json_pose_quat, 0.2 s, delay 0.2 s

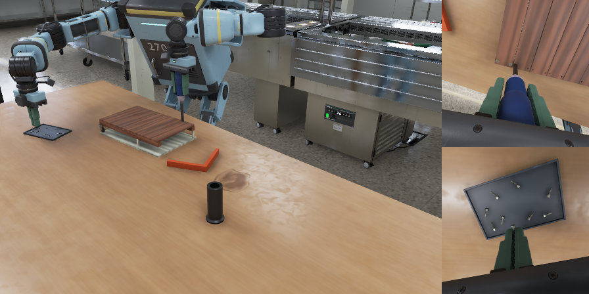R 643 -248 52, -1 0 -100, 7 100 0, 2. L 427 241 176, 0 1 -100, -22 -98 -1, 34. Base. Camera 1590 935 619, -81 -38 -44, -42 91 0
{"right": {"position": [0.643, -0.248, 0.052], "rotation": [0.003, -0.034, -0.999, 0.002], "gripper": 0.002}, "left": {"position": [0.427, 0.241, 0.176], "rotation": [0.003, -0.994, 0.110, 0.001], "gripper": 0.034}, "base": [0.000, 0.000, 0.000]}

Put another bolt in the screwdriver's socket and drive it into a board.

{"right": {"position": [0.644, -0.248, 0.059], "rotation": [0.004, -0.034, -0.999, 0.002], "gripper": 0.003}, "left": {"position": [0.428, 0.241, 0.170], "rotation": [0.002, -0.994, 0.110, -0.001], "gripper": 0.020}}
